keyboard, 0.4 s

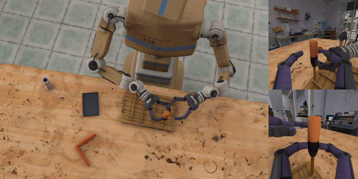R 204 1574 460, 67 2 -75, -75 1 -67, 23, tips 0 -20 130, 0 20 130. L 237 1530 481, -88 0 -47, -47 0 88, 58, tips 0 37 146, 0 -37 147. Base. Camera 1742, 2 93 37, 100 -2 0

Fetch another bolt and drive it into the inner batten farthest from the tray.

R> f3 x15 L> a25 f4 s12 x3 thumb 0 -2 0 index 0 1 0
